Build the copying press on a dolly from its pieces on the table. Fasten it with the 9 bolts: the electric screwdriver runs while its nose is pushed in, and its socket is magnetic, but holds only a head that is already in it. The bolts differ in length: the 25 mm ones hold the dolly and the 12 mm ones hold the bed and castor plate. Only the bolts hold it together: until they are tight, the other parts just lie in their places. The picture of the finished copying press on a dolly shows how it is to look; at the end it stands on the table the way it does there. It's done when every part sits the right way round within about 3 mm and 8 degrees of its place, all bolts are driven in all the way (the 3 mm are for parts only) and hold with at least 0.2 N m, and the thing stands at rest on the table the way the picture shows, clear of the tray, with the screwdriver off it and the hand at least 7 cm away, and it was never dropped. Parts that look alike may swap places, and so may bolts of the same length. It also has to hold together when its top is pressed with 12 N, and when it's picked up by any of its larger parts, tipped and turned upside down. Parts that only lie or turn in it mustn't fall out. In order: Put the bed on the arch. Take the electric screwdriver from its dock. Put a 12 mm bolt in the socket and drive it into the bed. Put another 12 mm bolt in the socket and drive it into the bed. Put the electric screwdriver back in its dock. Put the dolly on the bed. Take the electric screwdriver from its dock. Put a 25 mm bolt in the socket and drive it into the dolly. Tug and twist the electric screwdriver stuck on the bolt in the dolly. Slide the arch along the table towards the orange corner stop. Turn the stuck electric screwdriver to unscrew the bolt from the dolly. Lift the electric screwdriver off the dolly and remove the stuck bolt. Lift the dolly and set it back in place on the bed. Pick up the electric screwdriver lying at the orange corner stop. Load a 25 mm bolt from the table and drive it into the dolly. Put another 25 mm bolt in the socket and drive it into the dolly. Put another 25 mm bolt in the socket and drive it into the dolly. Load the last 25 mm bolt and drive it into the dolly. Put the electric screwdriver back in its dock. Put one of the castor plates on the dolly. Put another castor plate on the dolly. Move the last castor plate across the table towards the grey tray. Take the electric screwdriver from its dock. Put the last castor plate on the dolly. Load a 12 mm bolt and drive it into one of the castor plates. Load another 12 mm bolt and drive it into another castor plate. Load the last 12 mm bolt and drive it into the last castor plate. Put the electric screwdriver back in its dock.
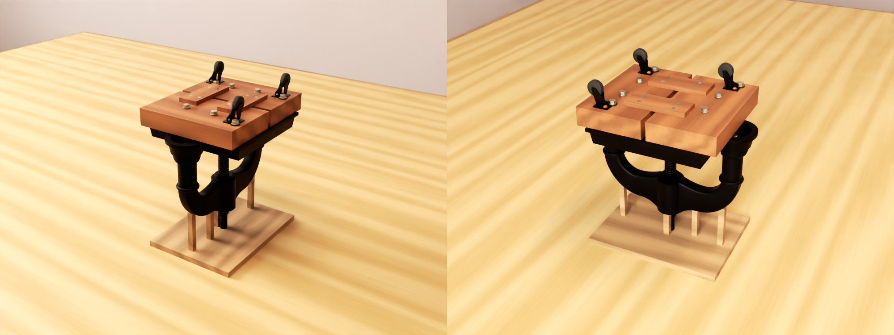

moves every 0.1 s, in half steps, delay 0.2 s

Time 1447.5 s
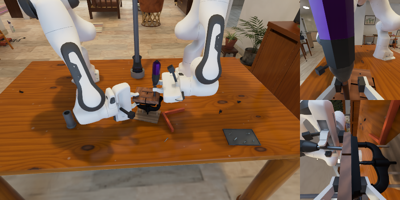C539 R489629418589500546500600500034e404528445 L505612419400500504504500600028e570509478

L500500503497536500500
L500500503497536500500
L500500503497536500500
L500500503496536501500
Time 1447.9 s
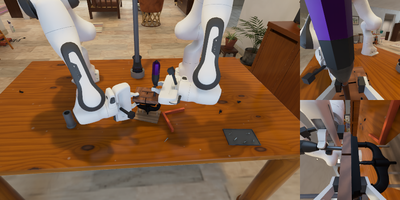C539 R488629418589500546500600500034e404528445 L506612420405500530530502595028e571513471

L500500503496534501500e489524472
L500500503497534500500
L500500503497536500500
L501500501497536500500
